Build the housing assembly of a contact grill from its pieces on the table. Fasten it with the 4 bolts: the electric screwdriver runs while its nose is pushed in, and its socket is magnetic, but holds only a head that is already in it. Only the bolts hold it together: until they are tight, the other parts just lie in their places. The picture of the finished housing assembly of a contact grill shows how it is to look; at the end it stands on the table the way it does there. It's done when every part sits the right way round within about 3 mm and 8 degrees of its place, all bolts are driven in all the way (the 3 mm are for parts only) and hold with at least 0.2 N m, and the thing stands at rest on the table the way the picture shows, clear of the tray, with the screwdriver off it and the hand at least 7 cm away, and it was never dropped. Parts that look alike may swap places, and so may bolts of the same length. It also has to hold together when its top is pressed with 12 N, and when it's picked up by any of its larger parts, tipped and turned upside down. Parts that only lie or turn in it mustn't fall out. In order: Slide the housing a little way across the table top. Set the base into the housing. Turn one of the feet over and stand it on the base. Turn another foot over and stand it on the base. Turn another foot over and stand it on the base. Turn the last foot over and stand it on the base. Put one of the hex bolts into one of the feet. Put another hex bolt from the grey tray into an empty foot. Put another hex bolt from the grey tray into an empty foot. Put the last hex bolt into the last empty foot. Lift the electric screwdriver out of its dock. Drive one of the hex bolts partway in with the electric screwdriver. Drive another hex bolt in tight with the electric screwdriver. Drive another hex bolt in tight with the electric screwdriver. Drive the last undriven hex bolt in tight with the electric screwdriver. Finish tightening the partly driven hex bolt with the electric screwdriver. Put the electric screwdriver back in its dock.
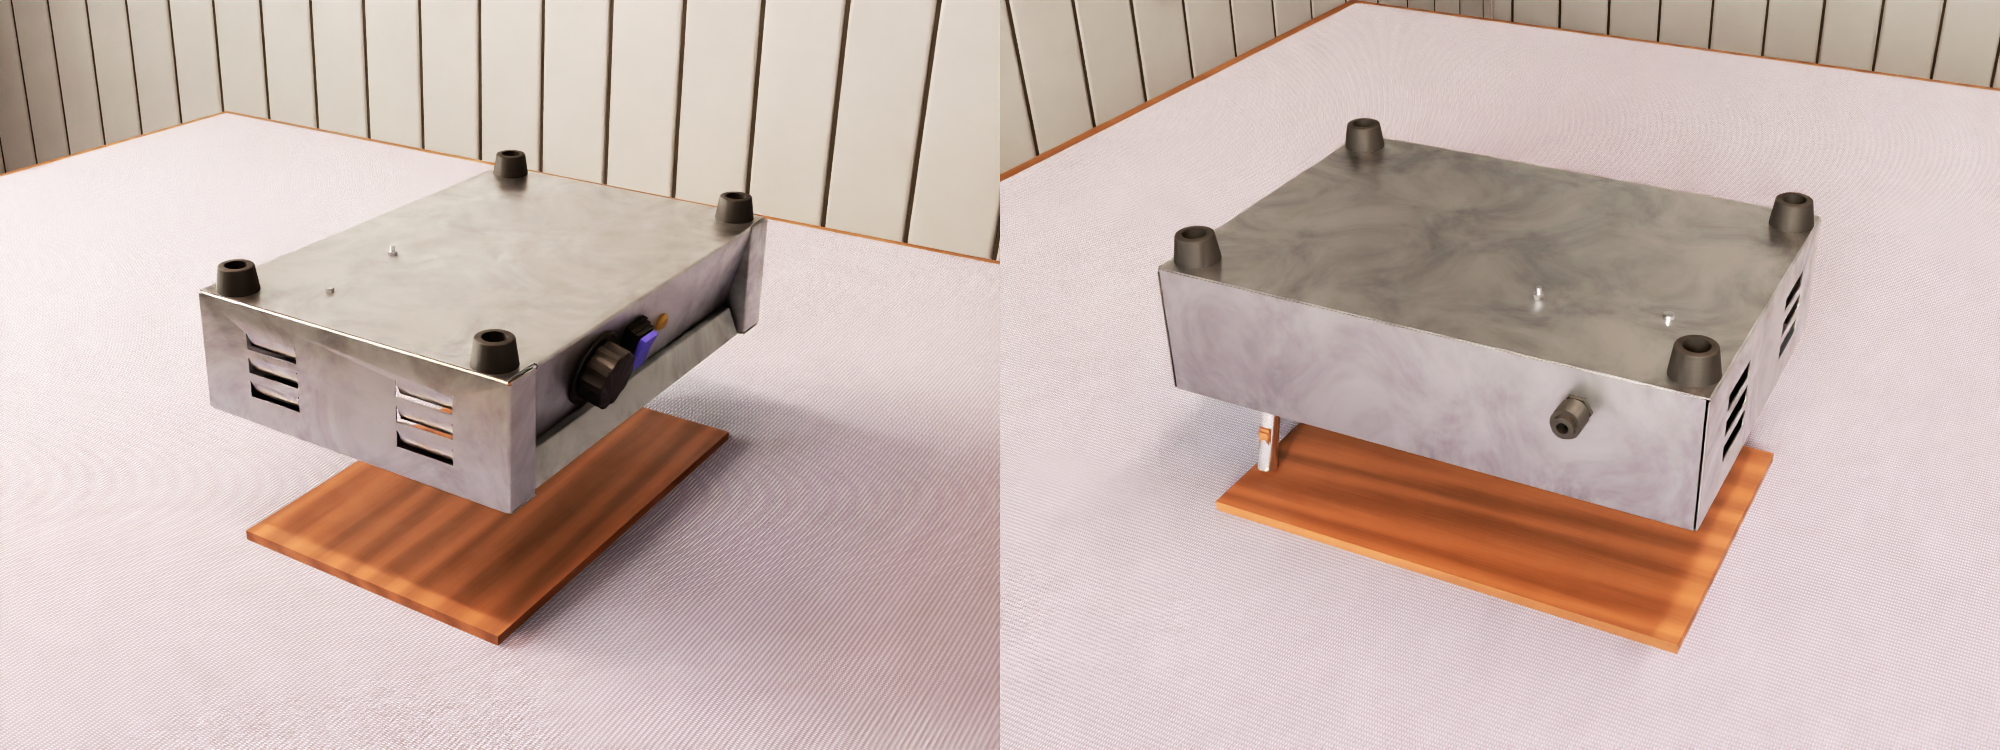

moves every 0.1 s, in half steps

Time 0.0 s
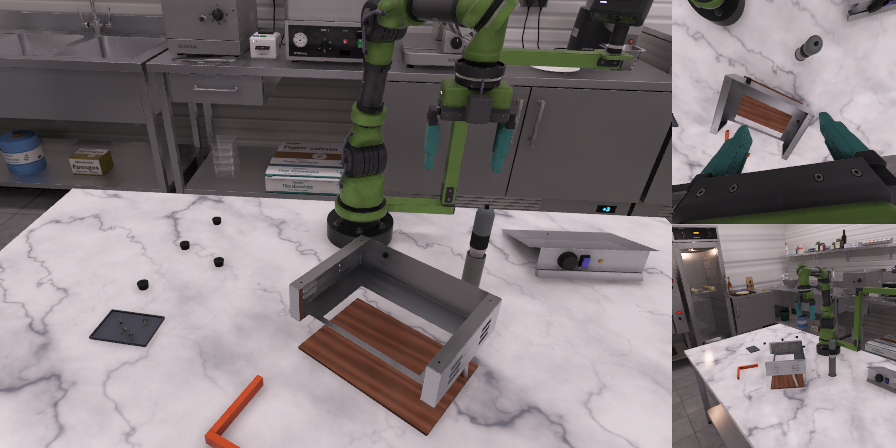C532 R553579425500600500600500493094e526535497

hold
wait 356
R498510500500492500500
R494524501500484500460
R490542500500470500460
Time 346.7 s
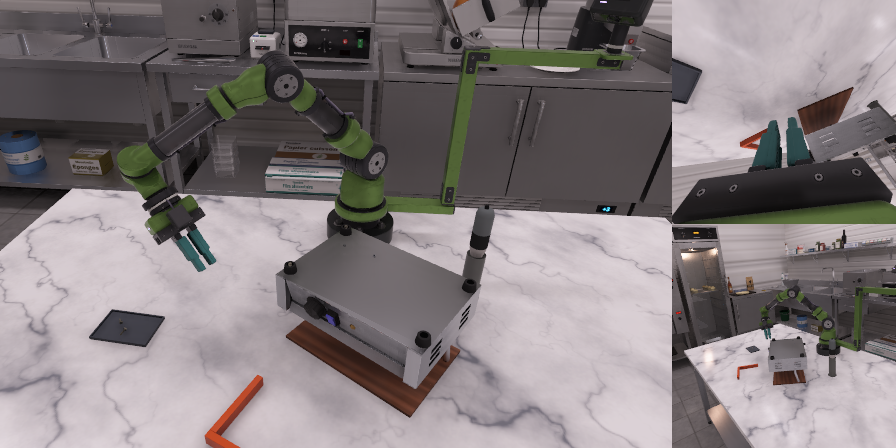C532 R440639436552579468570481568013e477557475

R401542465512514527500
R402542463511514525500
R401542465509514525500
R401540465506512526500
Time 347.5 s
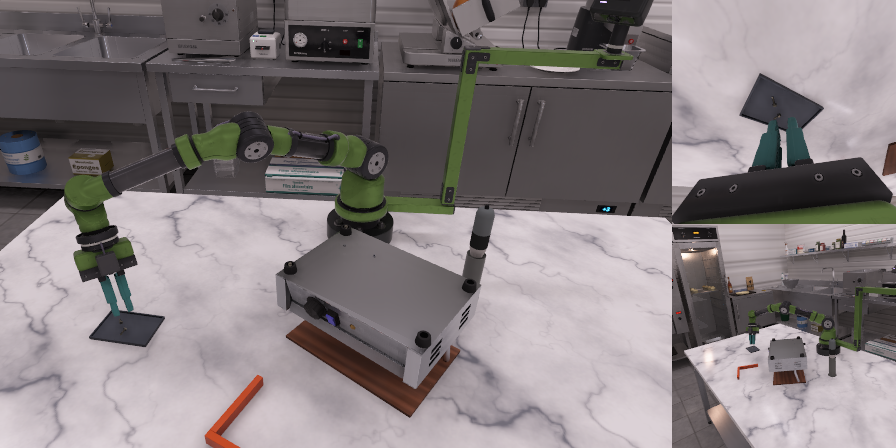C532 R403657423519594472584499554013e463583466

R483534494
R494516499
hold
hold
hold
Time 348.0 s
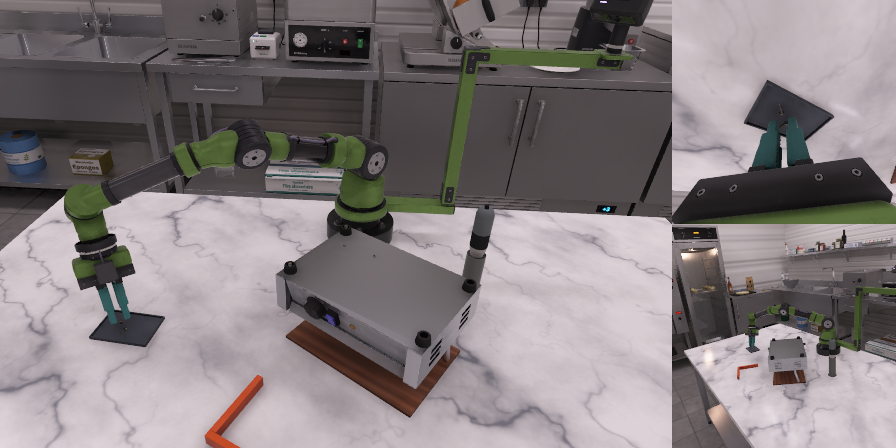C532 R401660423518594472584500554013e462587466

R500502498500502500500
hold
R500500500
hold
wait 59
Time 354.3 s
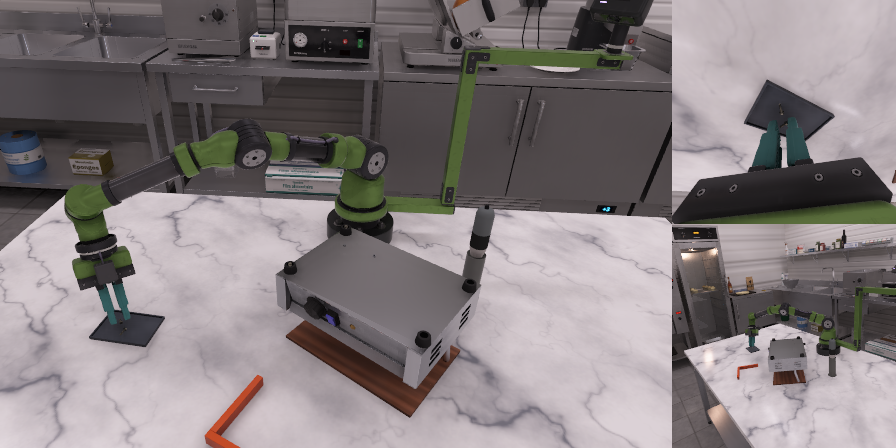C532 R401660423517594472585500553013e462587465

R500504500
R500512500500498500500
R500518500
R500516500
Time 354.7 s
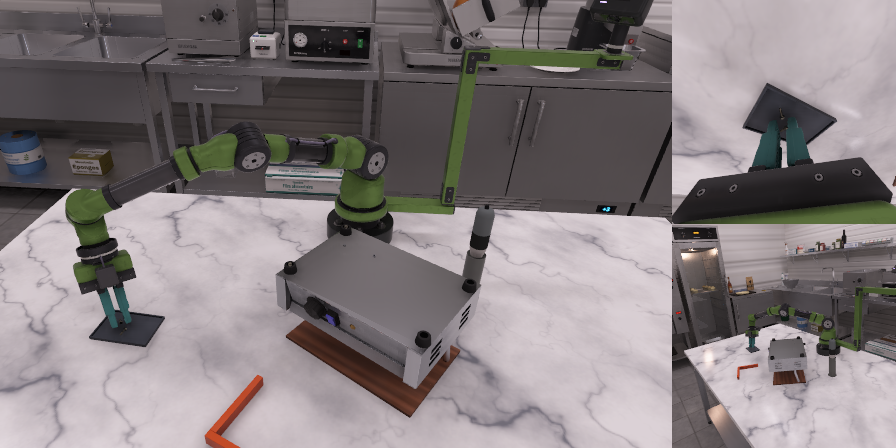C532 R401663423518594472584500554013e462588465

R500512500
hold
hold
hold
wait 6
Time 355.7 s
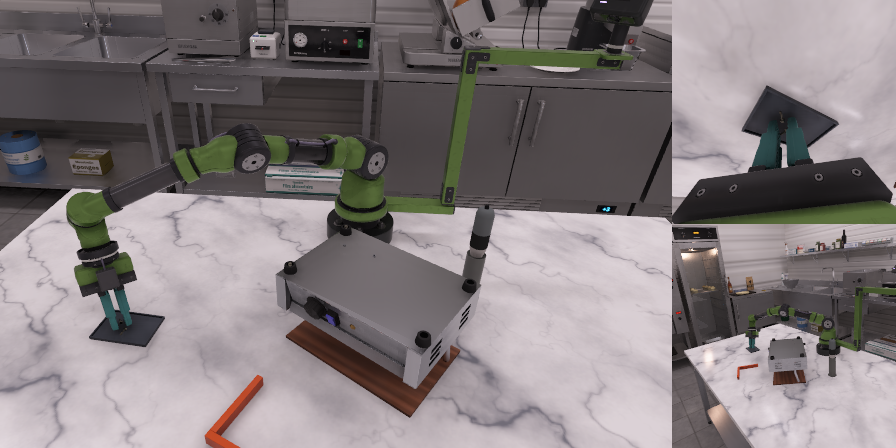C532 R401664423518594472584500554013e462589465

R500500500500500500487
hold
hold
hold
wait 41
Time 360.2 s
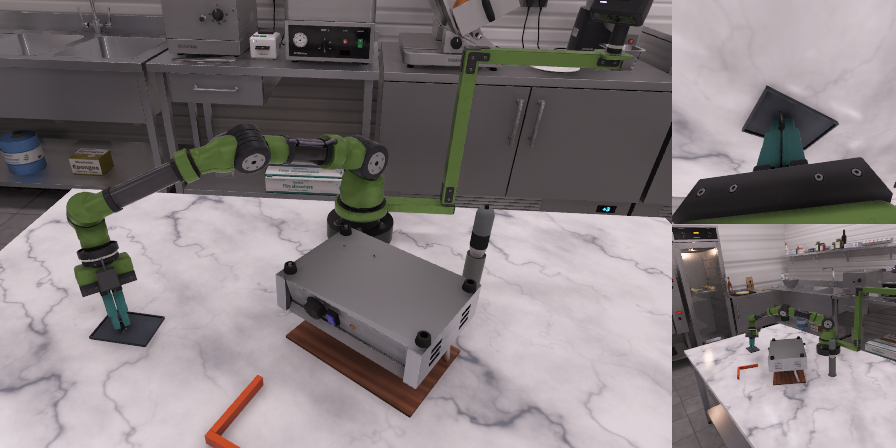C532 R401664423518594472584500554006e462589465

Re508508485
Re513514478
R502502499e511514478
Re510516482
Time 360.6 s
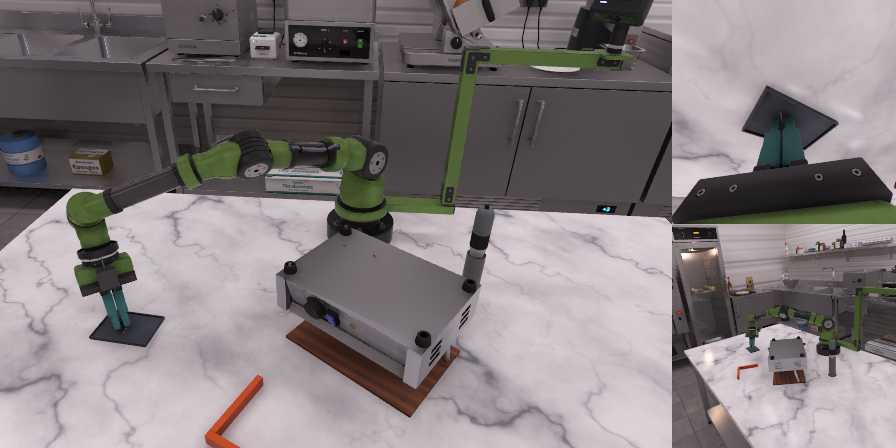C532 R402664423517594472584500554006e464591461

Re510518482
R500500500e508518483
R500486498
R505464497498498500500
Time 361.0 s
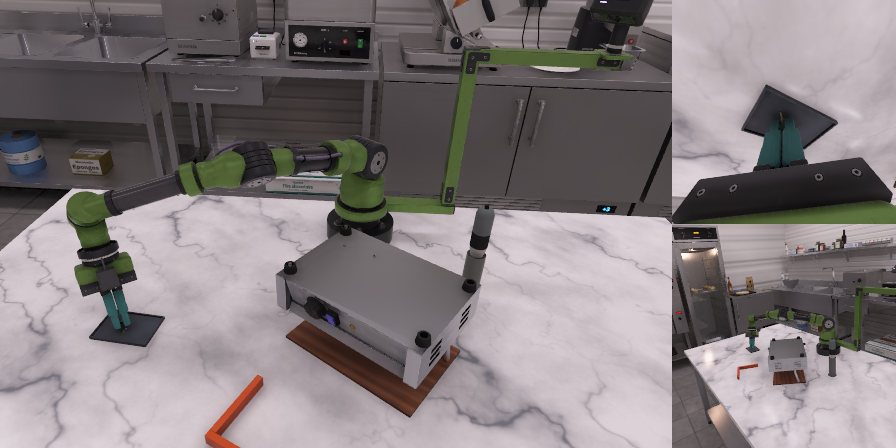C532 R402663422518594472584500554006e465593458

R519446482493496496500
R536440459485494492500
R552438444480490489500
R560436436478488489500
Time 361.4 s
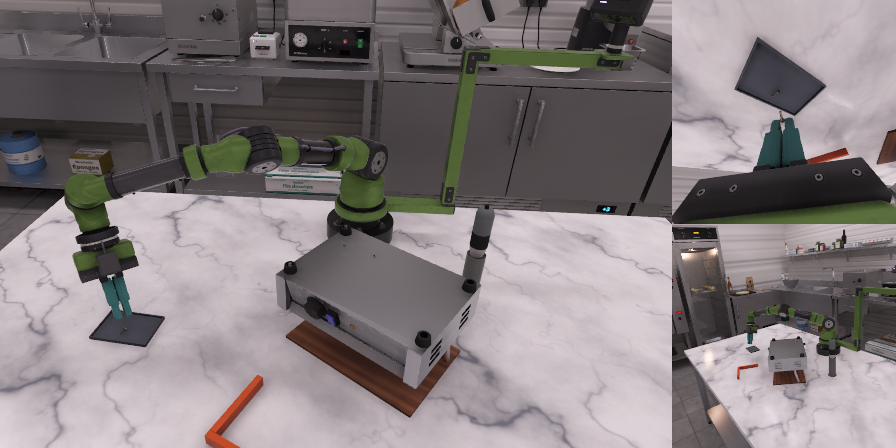C532 R409650414523590464582502558006e469585458

R562438434478490489500
R560438434476490488500
R559440433476488488500
R558440435476490488500
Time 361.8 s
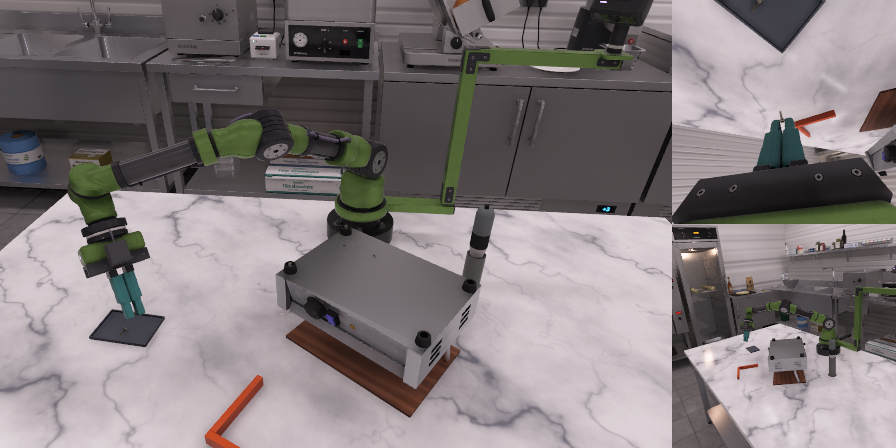C532 R423636400534580451577506564006e474578458

R562438436476490486500
R562434436476488486500e517486496
R562434436476490488500
R563434439474490488500
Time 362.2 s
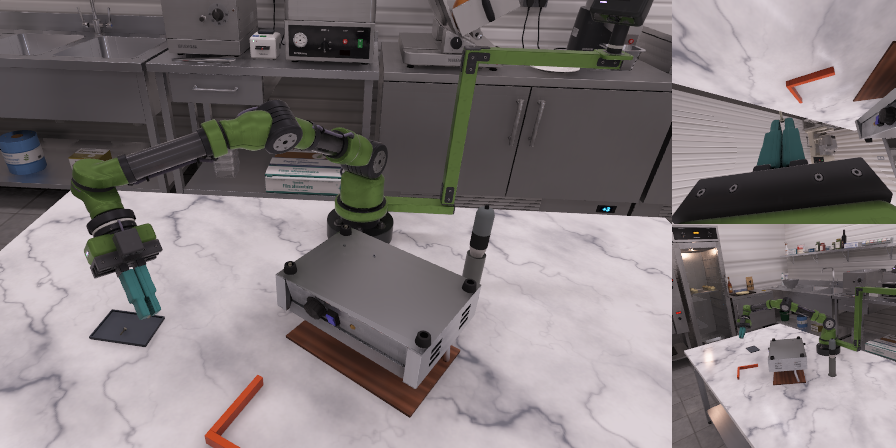C532 R436622385545567441573511568006e478574457

R565434441474490488500
R562432445474492488500
R564430447475492486500
R565428451475492486500
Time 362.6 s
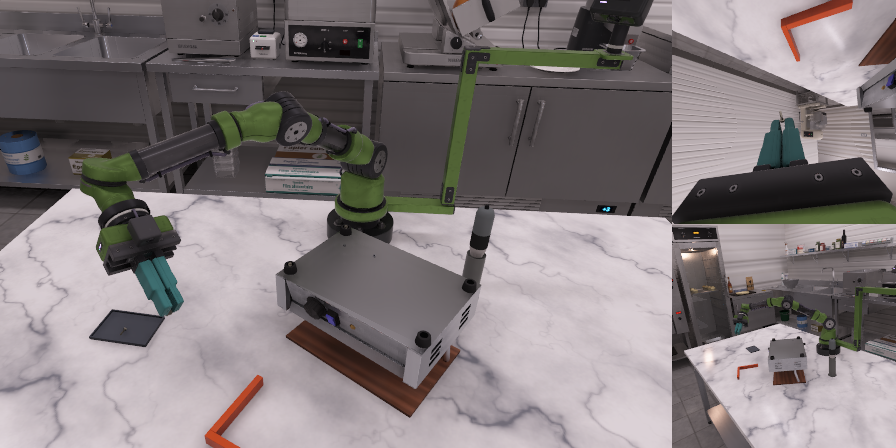C532 R451606373556549433569518570006e482570457

R564426453472492487500
R566426454473492485500
R567424458473494485500
R566422462473496485500
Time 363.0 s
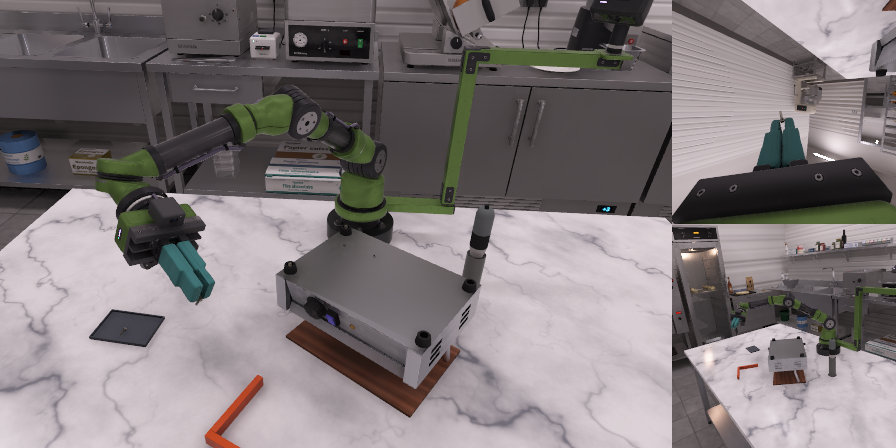C532 R466590363564528428567525569006e486567457

R564420463473496485500
R563418465473494485500
R563418467473496483500
R561422469471498483500
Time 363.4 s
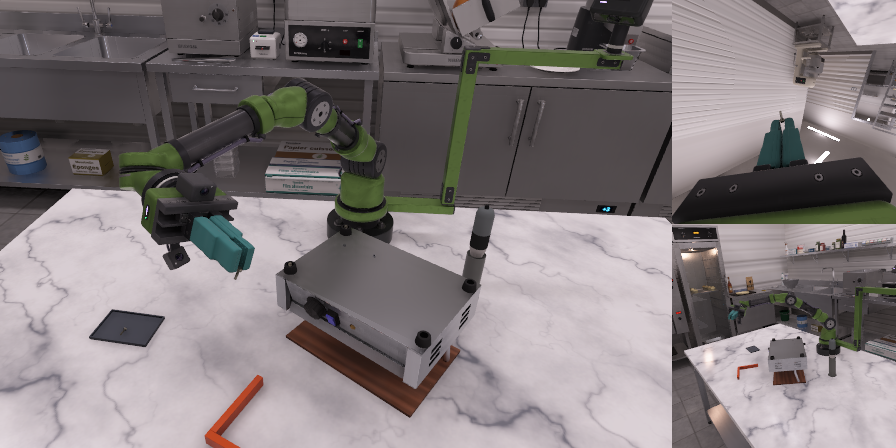C532 R480572355568505427568531566006e491564456

R562422473471498483500
R563420478470500481500
R563420478470502479500
R562420480470502479500
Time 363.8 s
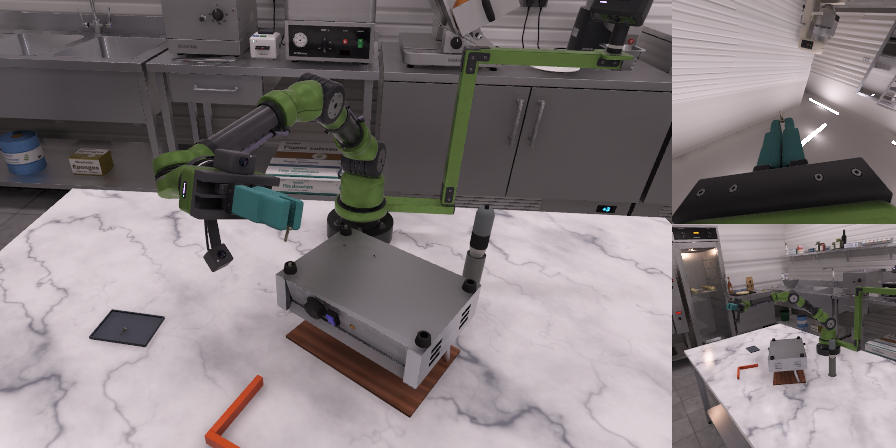C532 R494554349567478429573535558006e497561456

R564418482468504478500e538490494
R565416486469506476500
R565416493467510472500
R566418497466514468500
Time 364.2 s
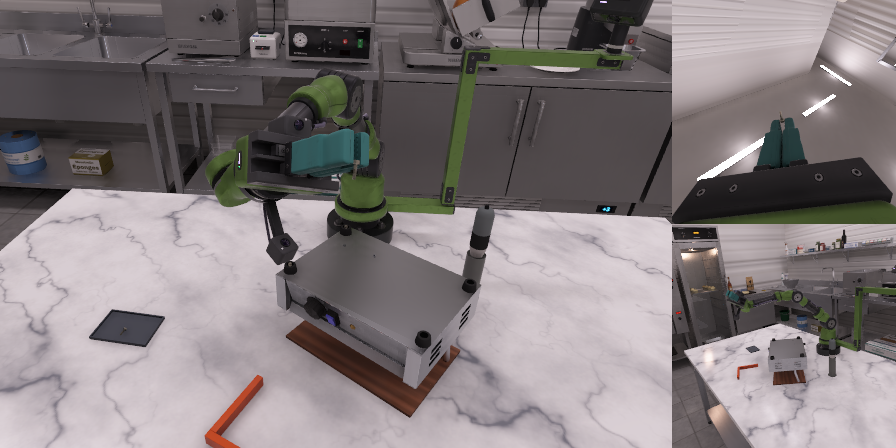C532 R509535346557450435582534546006e505558455

R567422503465518463500
R566428509466524459500
R564448517471532456500
R558474524478538454500
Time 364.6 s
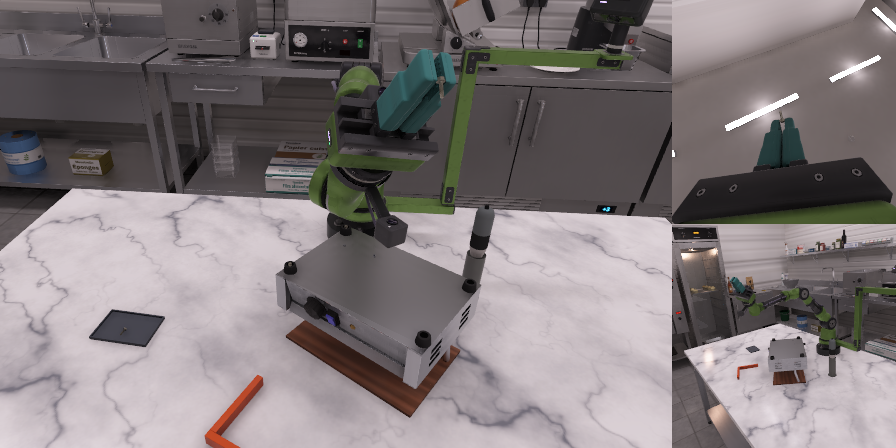C532 R523520348526422443596515523006e515554457

R552504535487542452500e557486513
R548534542496546454500
R543556547505546460500
R536572547510542465500
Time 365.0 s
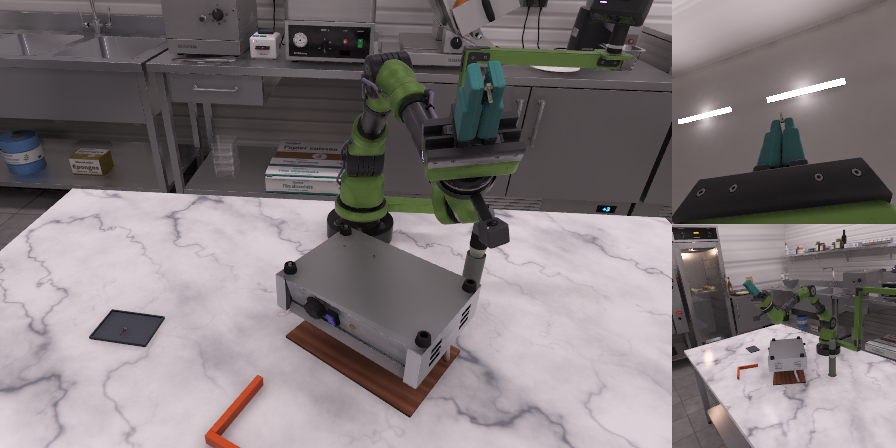C532 R535526357480419445598482490006e526551461

R532580546515538473500
R530584546518534477500
R530584546519530480500
R530588546521528482500
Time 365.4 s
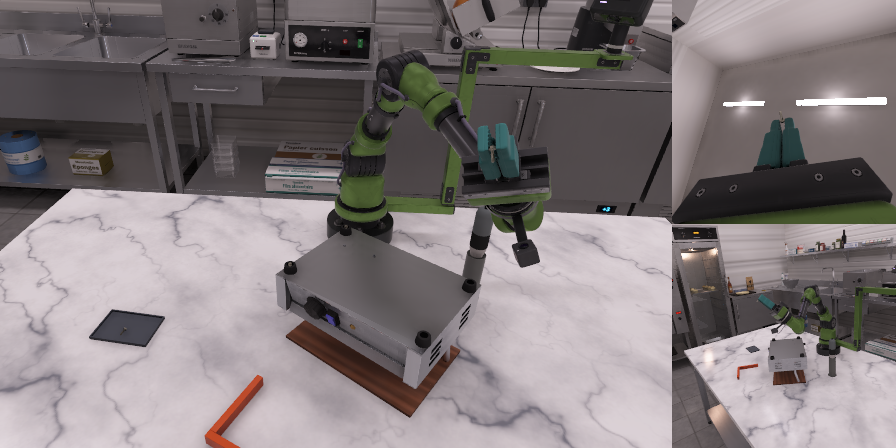C532 R542545367452433444587469462006e533552461

R528590548522526485500
R525588551524526487500
R523586552523524489500
R521586550523522491500
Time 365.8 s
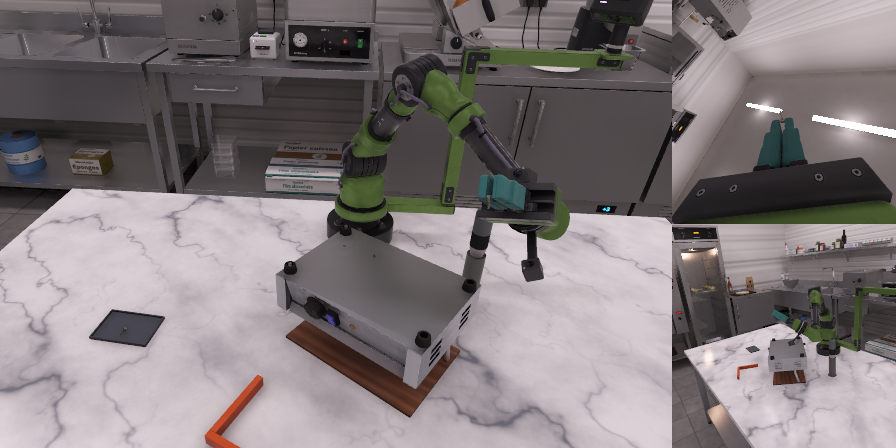C532 R549564379435449443575470441006e541554461

R521588550525520491500e561510518
R523588552526520494500e571510529
R522588554526518494500e569514530
R522588554526518494500
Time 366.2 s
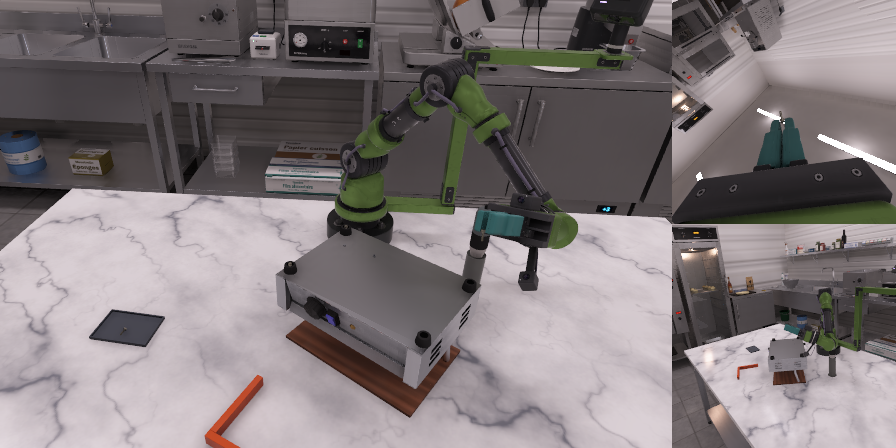C532 R554584391425464444565480426006e554556467

R522586554526518494500e560522526
R522584556526516494500
R520580554524514495500
R516576547519514496500
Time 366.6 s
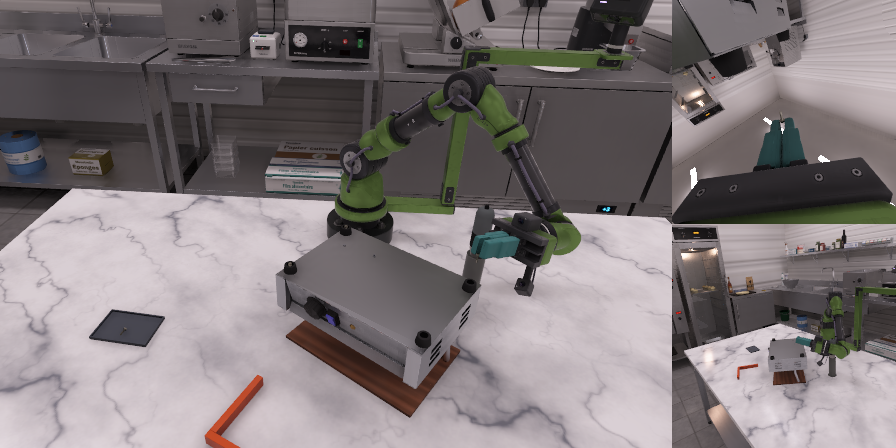C532 R558601402419476447556492417006e566561471

R511564533515510497500
R506548520511506498500
R502530511505504497500
hold
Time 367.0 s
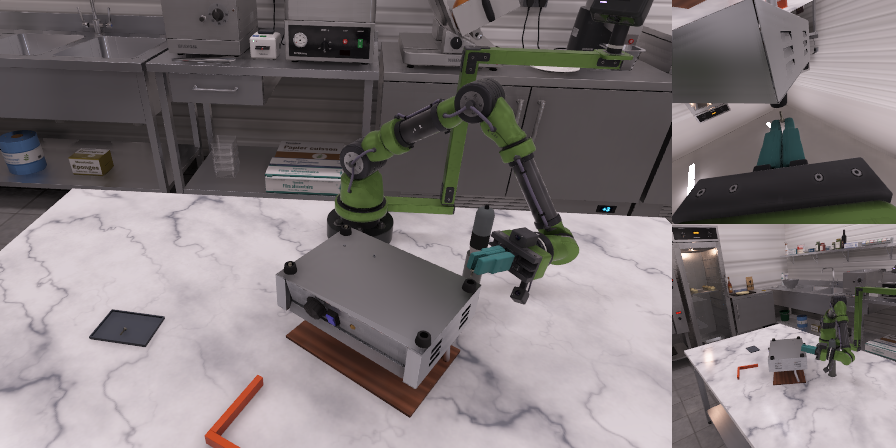C532 R560614409415483451550500413006e571566472

hold
hold
hold
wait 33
R500508498502500499500
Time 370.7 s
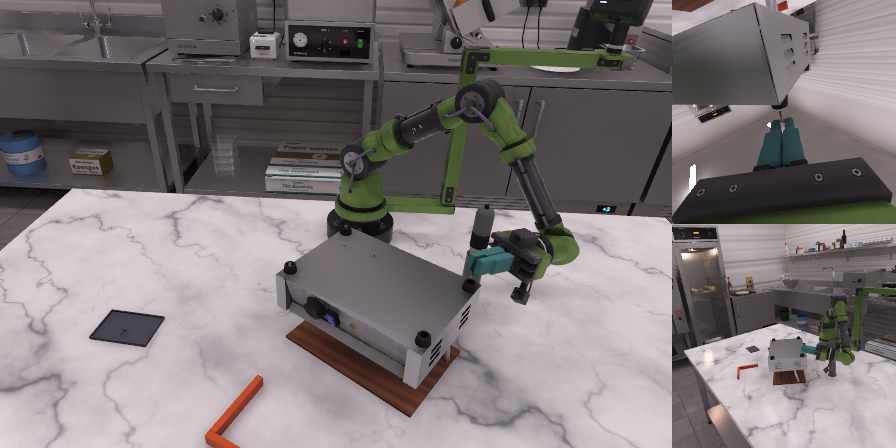C532 R560614409414483451550500413006e571566472

R499518498506500493500
R499520498506500493500e491502486
R498514500
R500510500
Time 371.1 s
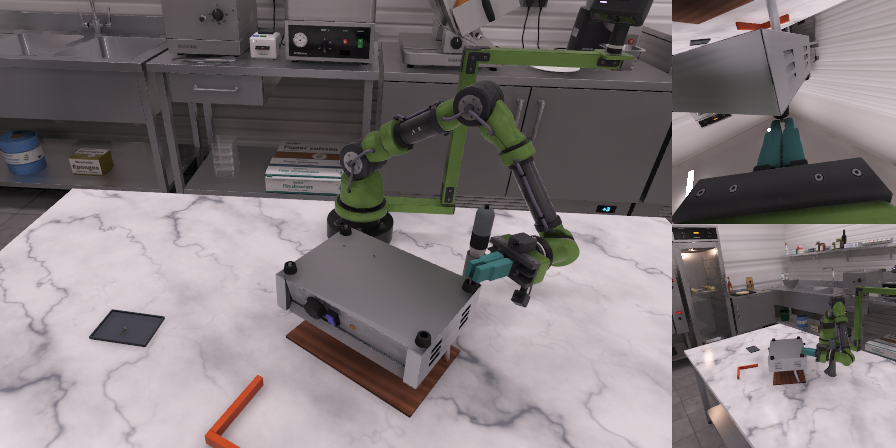C532 R560618408414488451550501413006e570566470

R500510500
hold
hold
hold
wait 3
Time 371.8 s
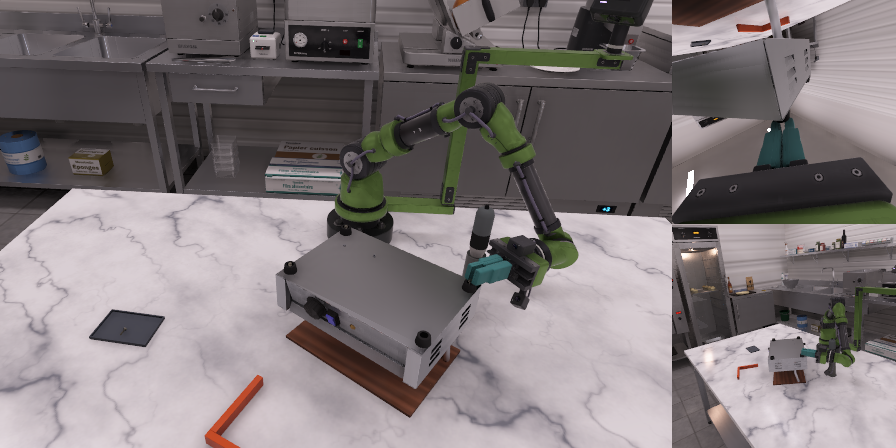C532 R560619408414488450550501413006e570567469

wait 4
R500500500500500500514
R500500500500500500506
hold
hold
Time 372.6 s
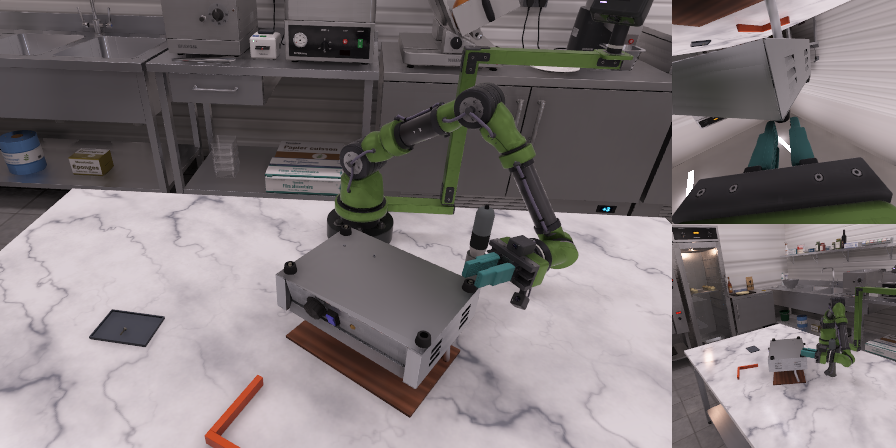C532 R560619408414488451550501413020e570567469

hold
hold
hold
hold
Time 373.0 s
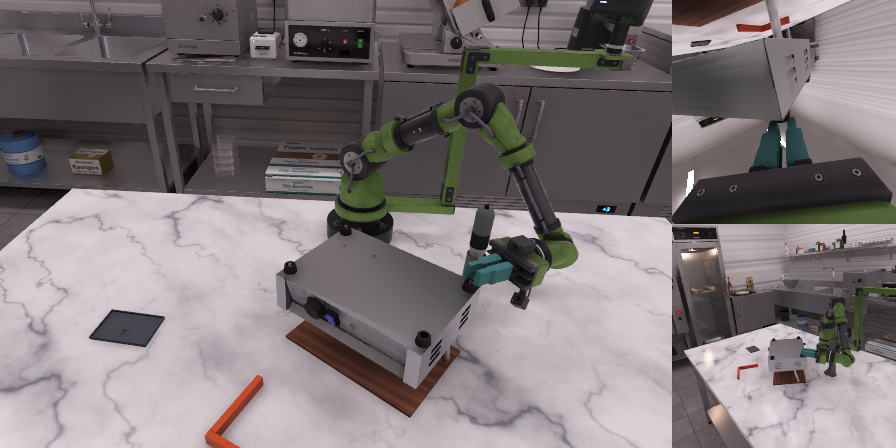C532 R560619408414488451550501413012e570567469

hold
hold
hold
hold
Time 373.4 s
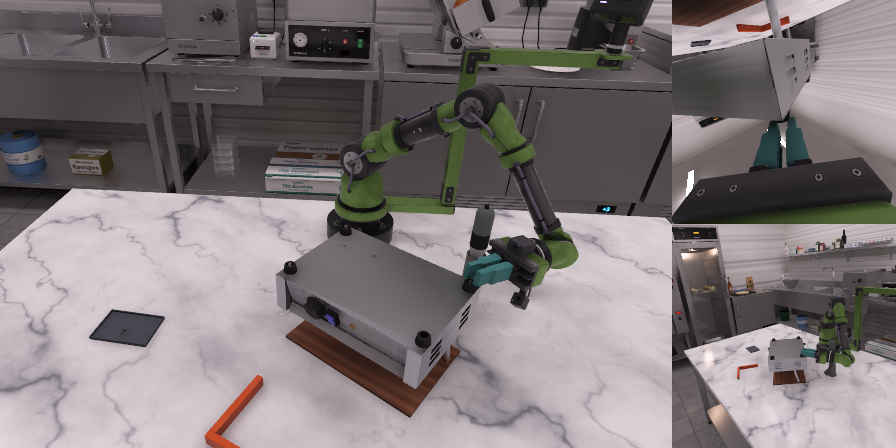C532 R560619408414488451550501413012e570567469

hold
hold
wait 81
R500490500
R500470498
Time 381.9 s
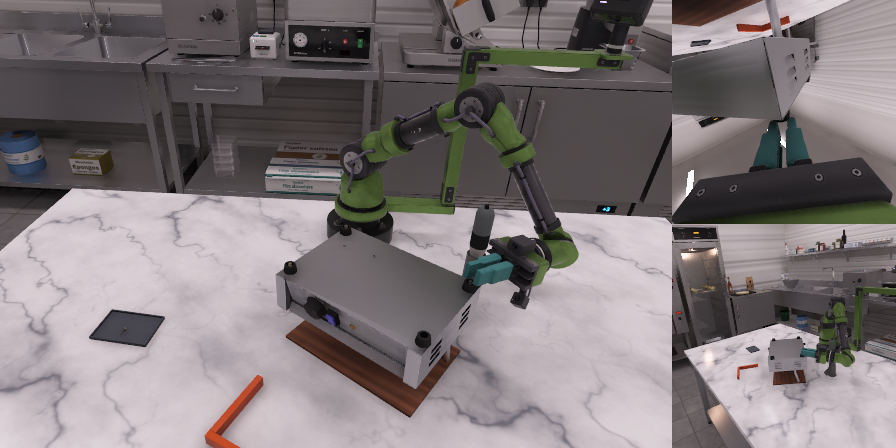C532 R560618408414488451550501413012e570566470

R498448491498496501500
R495426478490490506500
R492412465485486511500e464466504
R489404458482484514500
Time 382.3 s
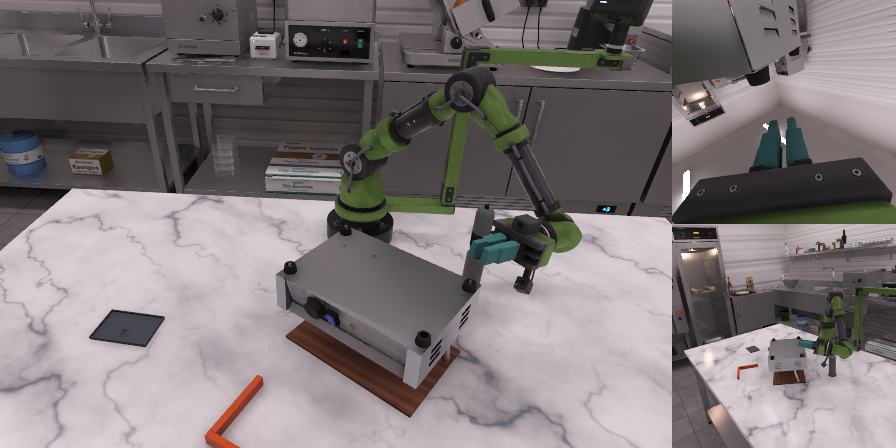C532 R559603404418481446555498417012e564559471

R488400456480482514500
R488402454478482513500
R488404454478482513500e452474495
R488402456480480516500
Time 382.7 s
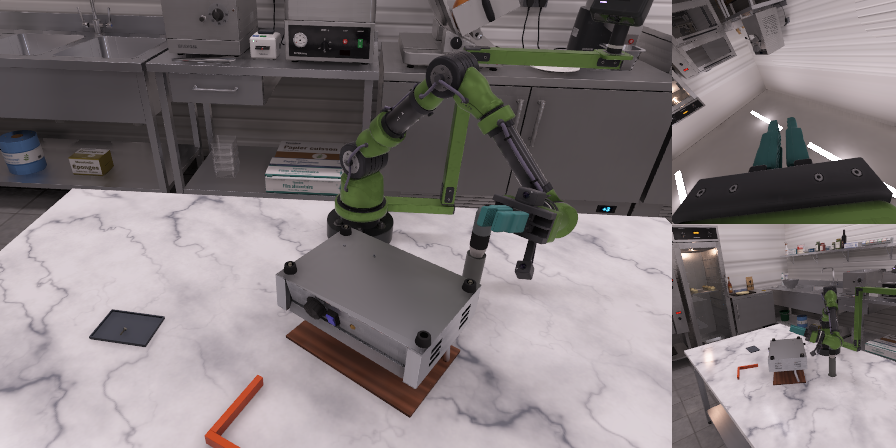C532 R557584395427466441565492425012e554553471

R489400460479480518500
R494400462479478520500
R496400462480478522504
R492398463480478524500
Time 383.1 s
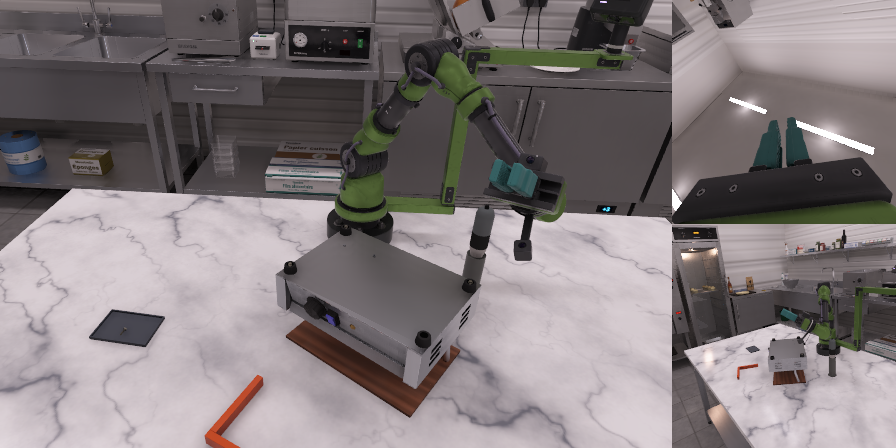C532 R555558385445445437578492439012e545548472

R491396467480476526500
R493396470481474530500
R494394472481474537504
R495394470479472545500
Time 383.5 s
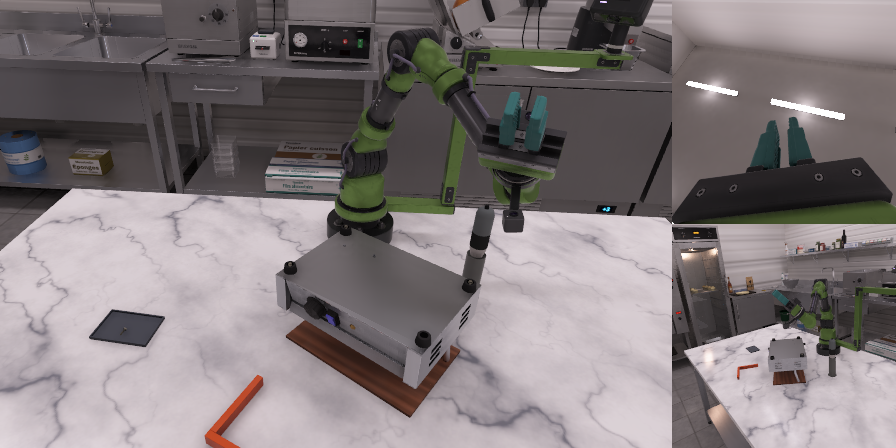C532 R553535378472426440589503455016e537544475

R496406472480470551497
R495426478483472556500
R493450484486474560500
R491478488491476564500
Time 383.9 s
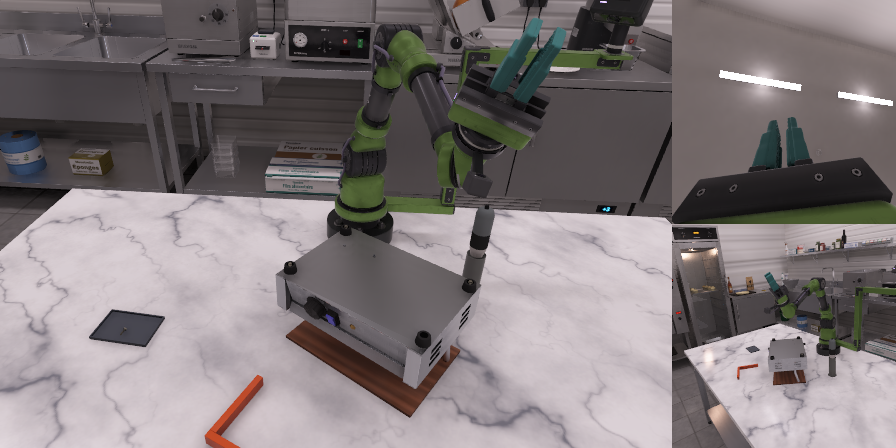C532 R552518373517415450589535471013e530543475

R486504491495478565500
R479528495497482565500
R472552498499484566500
R463574500503486566500
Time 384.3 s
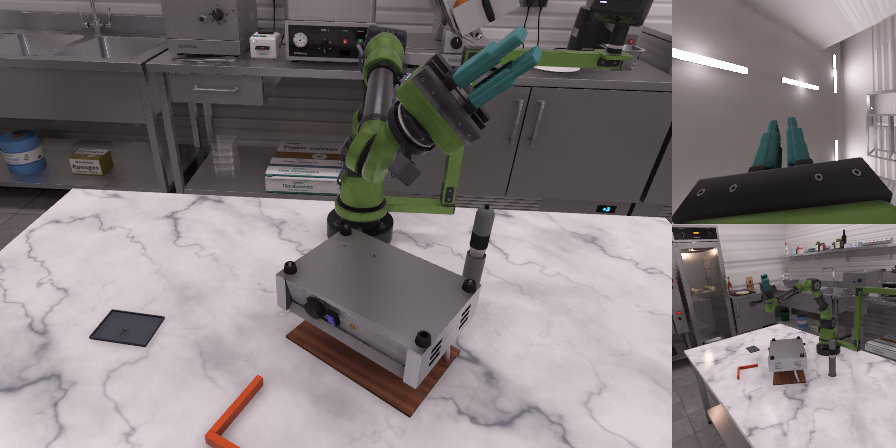C532 R547523372562434457565574481013e524544471

R454590502505490565500
R450598505507492559500
R448600504508494553500
R443596505509496549500
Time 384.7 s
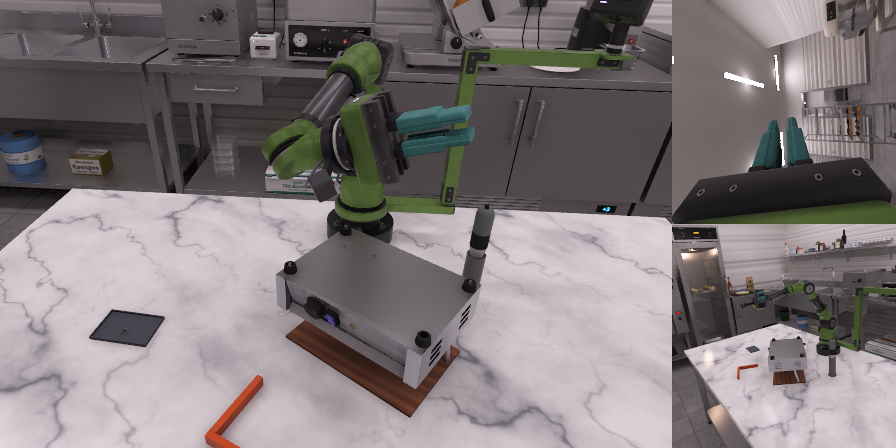C532 R536544372587471460526596488013e517547466

R440592509510496545500
R438590512510498543500
R435588514509498541500
R433586515509498539500
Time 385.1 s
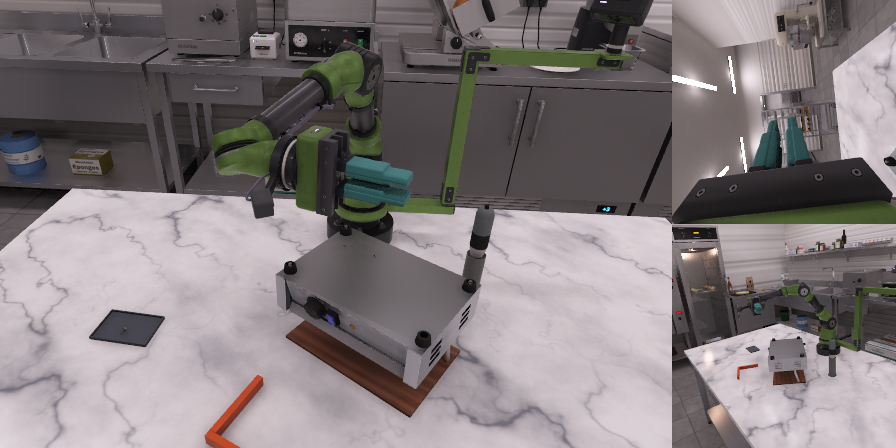C532 R522564375592505461493600496013e511551463

R431584515510500537500
R429582514510500535500
R430580517511500533500e487522478
R430580519511500531500
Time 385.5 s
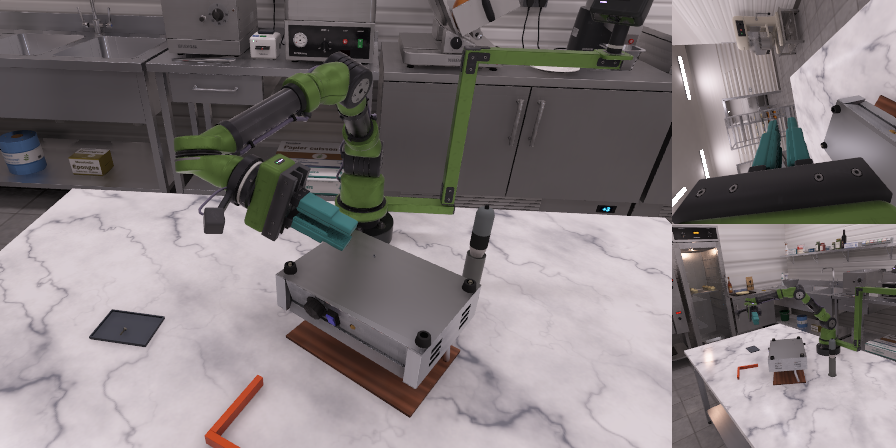C532 R506583379587533462466594504013e507555459

R428580520511500531500
R421578523511500531500
R418574524511500531500
R418572526511502531500
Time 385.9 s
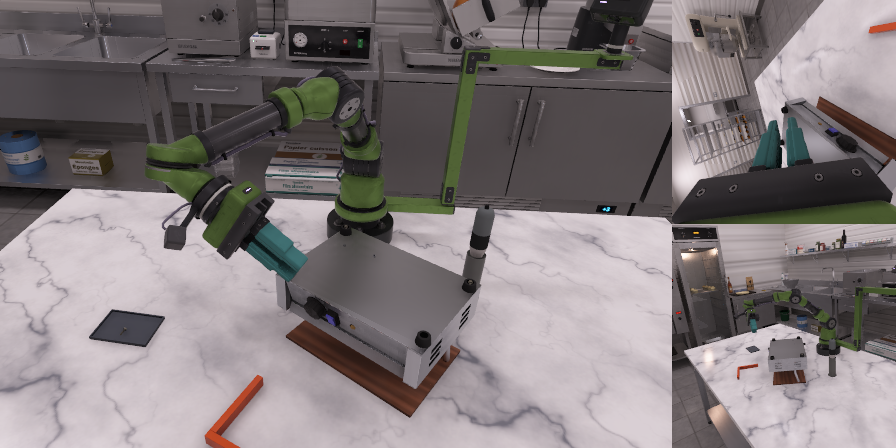C532 R489600384576555466445583512013e503560454

R417570530512502529500
R415568532514502528500
R414568534514500528500e483536478
R416566534514500528500
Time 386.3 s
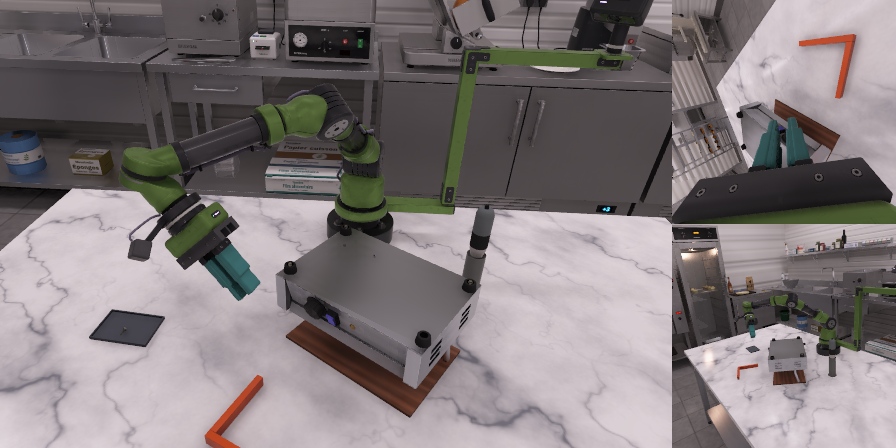C532 R470616391562574472428567519013e499567450

R416562536514502528500
R417558540512502527500
R416554544513500525500
R412552545515502524500
